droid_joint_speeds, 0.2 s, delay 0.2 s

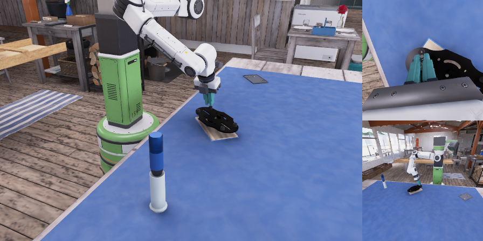R joints 107 98 -124 113 -71 55 -95, 536 -239 84, 2 35 -94, 100 -8 -1, 8. Torso joints 391. Base. Camera 891 -1287 557, -37 81 -46, 91 42 0

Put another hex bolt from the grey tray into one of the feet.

[-0.03, -0.02, -0.03, 0.03, -0.06, -0.04, 0.08, 1.00, 0.000, 0.000, 0.000, 0.00]
